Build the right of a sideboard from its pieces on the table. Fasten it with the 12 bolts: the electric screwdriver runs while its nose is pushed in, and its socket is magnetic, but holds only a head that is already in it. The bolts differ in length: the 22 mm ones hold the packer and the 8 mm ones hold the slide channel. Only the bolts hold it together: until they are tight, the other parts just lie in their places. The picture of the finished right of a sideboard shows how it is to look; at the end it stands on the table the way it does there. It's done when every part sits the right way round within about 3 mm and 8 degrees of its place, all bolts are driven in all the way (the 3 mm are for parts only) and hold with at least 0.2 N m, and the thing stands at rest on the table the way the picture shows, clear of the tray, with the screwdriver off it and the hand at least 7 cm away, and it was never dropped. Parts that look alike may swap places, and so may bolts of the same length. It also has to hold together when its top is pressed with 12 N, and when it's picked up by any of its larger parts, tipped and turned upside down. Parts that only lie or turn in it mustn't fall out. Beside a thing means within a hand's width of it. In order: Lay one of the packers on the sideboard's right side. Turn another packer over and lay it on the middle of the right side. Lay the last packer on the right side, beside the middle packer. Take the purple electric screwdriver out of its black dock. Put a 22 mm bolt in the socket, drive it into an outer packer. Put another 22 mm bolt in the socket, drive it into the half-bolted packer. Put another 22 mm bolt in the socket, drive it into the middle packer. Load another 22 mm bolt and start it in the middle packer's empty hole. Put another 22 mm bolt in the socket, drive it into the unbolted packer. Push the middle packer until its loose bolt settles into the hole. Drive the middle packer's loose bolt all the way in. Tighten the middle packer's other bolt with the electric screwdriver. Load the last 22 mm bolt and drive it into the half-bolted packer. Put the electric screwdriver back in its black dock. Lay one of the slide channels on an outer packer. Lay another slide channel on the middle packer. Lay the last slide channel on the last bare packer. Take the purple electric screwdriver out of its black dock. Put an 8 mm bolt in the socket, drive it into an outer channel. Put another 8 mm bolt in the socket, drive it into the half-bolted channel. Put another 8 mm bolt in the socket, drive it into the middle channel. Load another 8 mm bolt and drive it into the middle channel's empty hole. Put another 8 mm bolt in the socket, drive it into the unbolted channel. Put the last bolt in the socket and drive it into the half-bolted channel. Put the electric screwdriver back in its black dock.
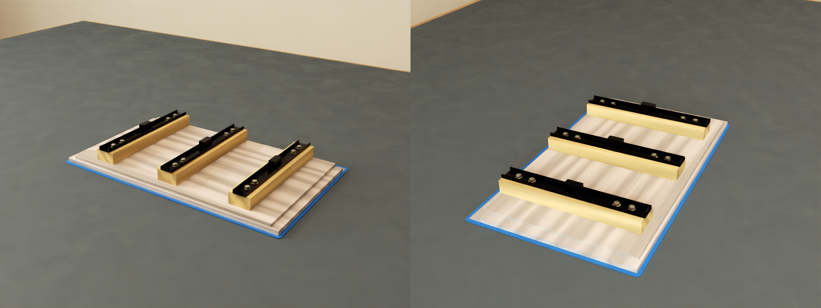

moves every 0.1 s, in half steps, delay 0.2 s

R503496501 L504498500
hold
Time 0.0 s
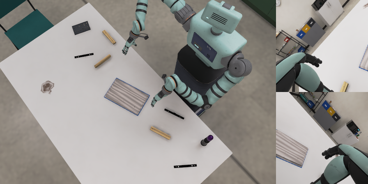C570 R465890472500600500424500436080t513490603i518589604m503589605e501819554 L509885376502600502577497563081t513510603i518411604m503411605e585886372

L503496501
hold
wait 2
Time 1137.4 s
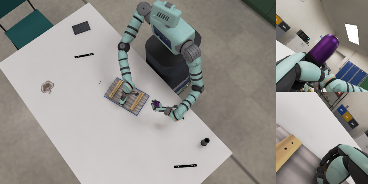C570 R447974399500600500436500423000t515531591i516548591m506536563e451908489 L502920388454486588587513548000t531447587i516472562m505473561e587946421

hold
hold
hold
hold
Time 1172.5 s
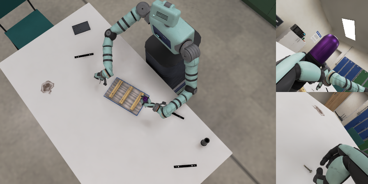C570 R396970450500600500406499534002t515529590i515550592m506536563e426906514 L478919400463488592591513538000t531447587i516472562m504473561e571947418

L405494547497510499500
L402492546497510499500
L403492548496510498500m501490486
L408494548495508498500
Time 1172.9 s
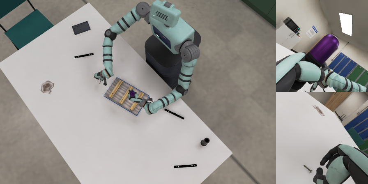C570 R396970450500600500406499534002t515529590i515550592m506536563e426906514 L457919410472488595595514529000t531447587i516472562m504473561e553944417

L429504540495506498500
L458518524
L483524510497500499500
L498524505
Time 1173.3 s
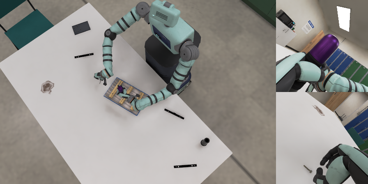C570 R396970450500600500406500534002t515529590i515550592m506536563e426906515 L441921418478490597596513524000t531447587i516472562m505473561e539941419

L504516502m500490486
hold
Lt498489493
hold
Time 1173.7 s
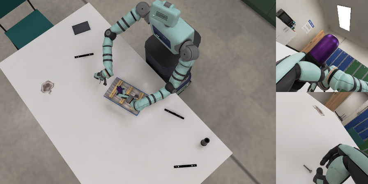C570 R396970450500600500406500534002t515529590i515550592m506536563e426906515 L441925418478490597596513524000t531447587i516472562m505473561e538941420

hold
hold
Lm499490486
hold
Li502490480
hold
hold
hold
Lm500490486
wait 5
Lm501490486
hold
hold
hold
hold
Lm500490486
hold
hold
hold
Li501490481m499490486
hold
hold
hold
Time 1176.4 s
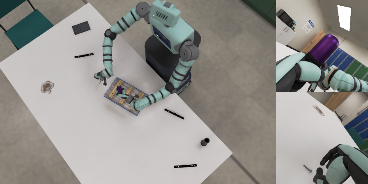C570 R396970450500600500406500534002t515529590i515550592m506536563e426906515 L441925418477490597596513524000t531447587i516472562m504473561e538941420

hold
hold
hold
Lm500490486
hold
hold
hold
hold
Lt497489493
hold
Lm501490486
hold
hold
hold
hold
hold
Lm500490486
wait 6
Lm499490486
Li502490480
hold
hold
Lt498489493
hold
Lm500490486
hold
hold
hold
hold
hold
Lm501490486
hold
hold
hold
hold
hold
Lm500490486
hold
L501500502
L504510502m499490486
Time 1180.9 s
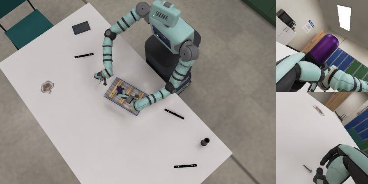C570 R396970450500600500406500534002t515529590i515550592m506536563e426906515 L441925418477490597596513524000t531447587i516472562m505473561e538941420

L504512502
hold
hold
hold
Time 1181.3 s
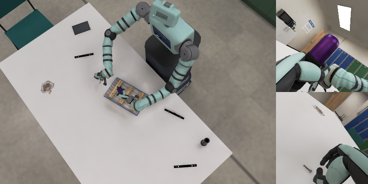C570 R396970450500600500406500534002t515529590i515550592m506536563e426906515 L441928418477490597596513524000t531447587i516472562m504473561e538941421

hold
hold
Li501490481m500490486
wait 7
Lm501490486
hold
hold
hold
hold
Lm500490486
hold
hold
hold
hold
hold
Lm499490486
hold
hold
hold
hold
hold
Lm500490486
hold
L502500503
L502502503i502490480
L501502502500500500500
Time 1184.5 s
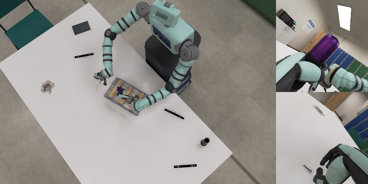C570 R396970450500600500406500534002t515529590i515550592m506536563e426906515 L441928418477490597596513524000t531447587i516472562m504473561e538942421

L503504501
L503504501
Lm501490486
L501504502503500501500
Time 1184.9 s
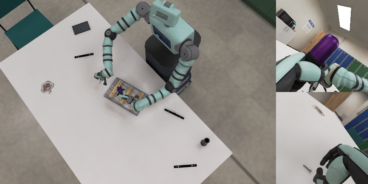C570 R396970450500600500406500534002t515529590i515550592m506536563e426906514 L441929418478491597596514524000t531447587i516472562m504473561e538941421

hold
hold
L503502501m500490486
hold
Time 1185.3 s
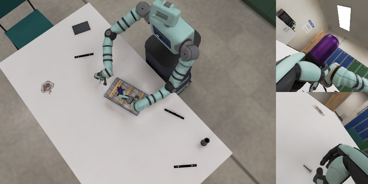C570 R396970450500600500406500534002t515529590i515550592m506536563e426906514 L441930418478490597596514524000t531447587i517472562m505473561e537942421

L501502502
L501502502
L501504502m499490486
hold
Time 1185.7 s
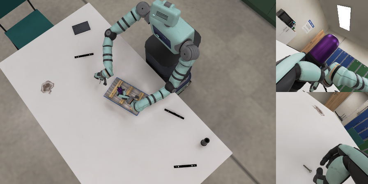C570 R396970450500600500406500534002t515529590i515550592m506536563e426906514 L441930418478491597596514523000t531447587i517472562m505473561e537942421

hold
hold
L502504499
hold
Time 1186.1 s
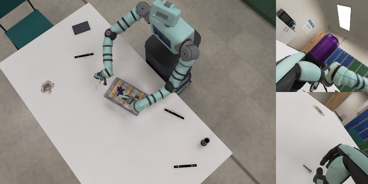C570 R396970450500600500406500534002t515529590i515550592m506536563e426906514 L441930418478491597596514524000t531447587i517472562m504473561e537942421

Li501490481
hold
L501504502
hold
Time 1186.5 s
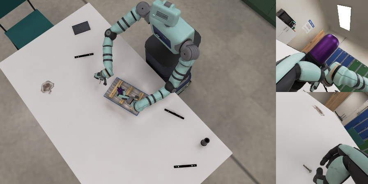C570 R396970450500600500406500534002t515529590i515550592m506536563e426906514 L441931418478491597596514524000t531447587i516472562m504473561e537941421

L503504501m500490486
hold
hold
hold
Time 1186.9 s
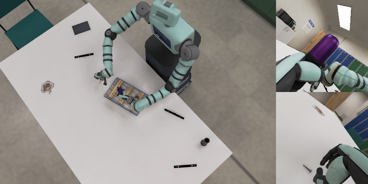C570 R396970450500600500406500534002t515529590i515550592m506536563e426906514 L441931418478491597596514524000t531447587i516472562m504473561e537942421

hold
L503504501t497489493
hold
hold
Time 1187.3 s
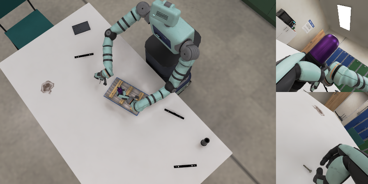C570 R396970450500600500406500534002t515529590i515550592m506536563e426906514 L441931418478491597596514524000t531447587i516472562m505473561e537942421

L500504500
hold
L503504501
L503504501
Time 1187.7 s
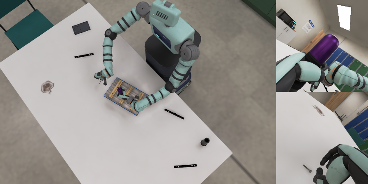C570 R396970450500600500406500534002t515529590i515550592m506536563e426906514 L441931418478491597596514524000t531447587i516472562m505473561e537941421

hold
hold
L503504501
hold
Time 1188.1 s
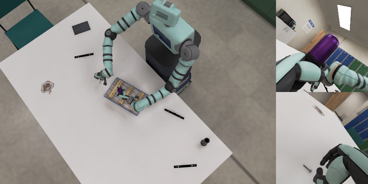C570 R396970450500600500406500534002t515529590i515550592m506536563e426906514 L441931418478491597596514524000t531447587i516472562m505473561e537942421

hold
L501504502
hold
L502504499
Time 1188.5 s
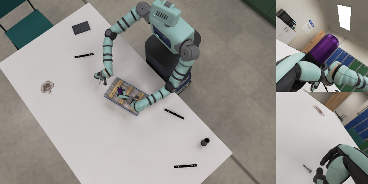C570 R396970450500600500406500534002t515529590i515550592m506536563e426906514 L441931418478491597596514524000t531447587i516472562m505473561e537942422

L502504499
hold
L503504501
hold
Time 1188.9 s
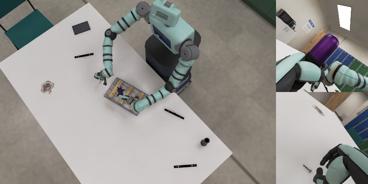C570 R396970450500600500406500534002t515529590i515550592m506536563e426906514 L441932418478491597596514524000t531447587i516472562m505473561e537942422

hold
L501506502
hold
L503504501
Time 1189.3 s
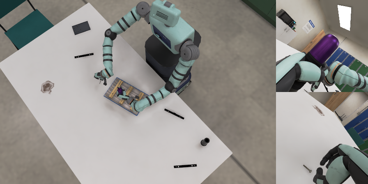C570 R396970450500600500406500534002t515529590i515550592m506536563e426906514 L441932418477491597596514524000t531447587i516472562m505473561e537942422

hold
hold
hold
Li501490480
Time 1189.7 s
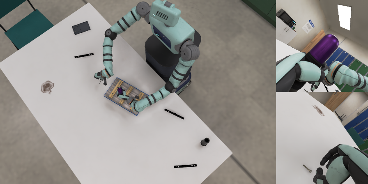C570 R396970450500600500406500534002t515529590i515550592m506536563e426906514 L441932418477491597596514524000t531447587i516472562m505473561e537942422

hold
Lm500490485
hold
L501506502
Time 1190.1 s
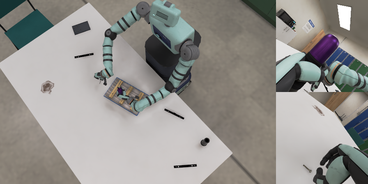C570 R396970450500600500406500534002t515529590i515550592m506536563e426906514 L441932418477491597596514524000t531447587i516472562m505473561e537942422

hold
L503504501
hold
hold
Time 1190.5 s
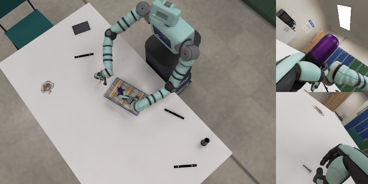C570 R396970450500600500406500534002t515529590i515550592m506536563e426906514 L441932418477491597596514524000t531447587i516472562m505473561e537942422

hold
hold
hold
hold
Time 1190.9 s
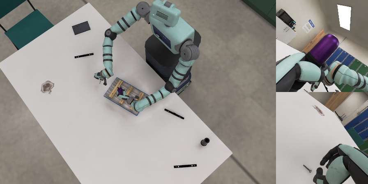C570 R396970450500600500406500534002t515529590i515550592m506536563e426906514 L441932418477491597596514524000t531447587i516472562m505473561e537942422

hold
hold
hold
hold
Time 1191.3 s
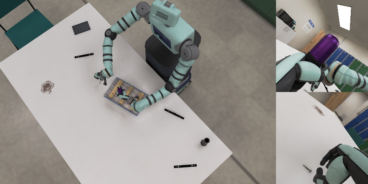C570 R396970450500600500406500534002t515529590i515550592m506536563e426906514 L441932418478491597596514524000t531447587i516472562m505473561e537942422

hold
hold
hold
Li502490480
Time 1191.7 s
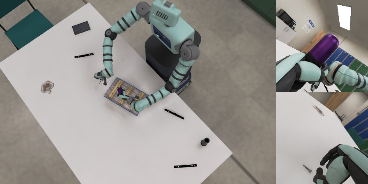C570 R396970450500600500406500534002t515529590i515550592m506536563e426906514 L441932418478491597596514524000t531447587i516472562m505473561e537942422

hold
hold
hold
hold
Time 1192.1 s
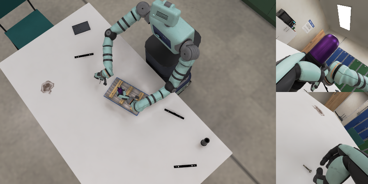C570 R396970450500600500406500534002t515529590i515550592m506536563e426906514 L441932418478491597596514524000t531447587i516472562m505473561e537942422

hold
hold
hold
hold
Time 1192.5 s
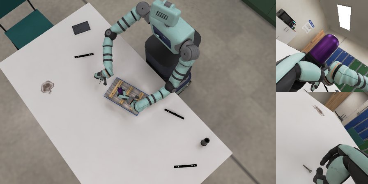C570 R396970450500600500406500534002t515529590i515550592m506536563e426906514 L441932418478491597596514524000t531447587i516472562m505473561e537942422

Lt498489493
hold
hold
Li501490480
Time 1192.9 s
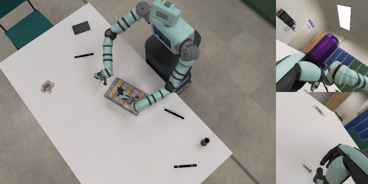C570 R396970450500600500406500534002t515529590i515550592m506536563e426906514 L441932418478491597596514524000t531447587i517472562m505473561e537942422

hold
hold
hold
hold
